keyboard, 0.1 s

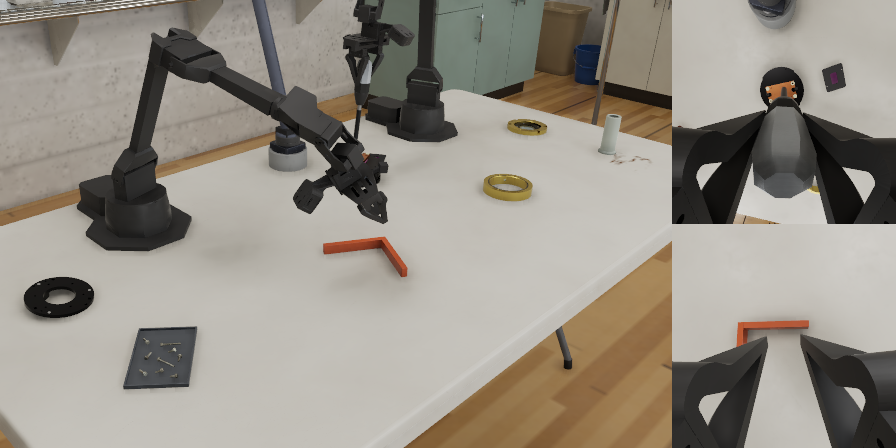R 89 581 1192, 46 86 24, 32 9 -94, 30. L 72 457 1667, -8 100 -4, 57 7 82, 33. Camera 703, 1 45 89, 100 -2 0

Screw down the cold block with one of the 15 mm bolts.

R> a10 f3 s21 e3 j1 L> a2 f5 w5 e1 l1 x4
